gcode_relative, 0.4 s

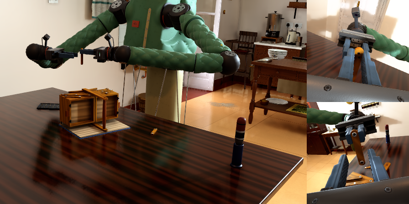R 749 56 344, -42 91 0, 91 42 0, 36. L 728 104 369, 42 -91 0, -91 -42 0, 14. Camera 1955 1449 631, -78 -57 -27, -60 80 5

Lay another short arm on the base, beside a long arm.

T1 G91 G1 X-8.6 Y19.1 Z-0.7 A-0.2 B-0.6 C0.0 S23.9
T2 G91 G1 X-0.1 Y0.1 Z0.0 A0.0 B0.0 C0.0 S0.2
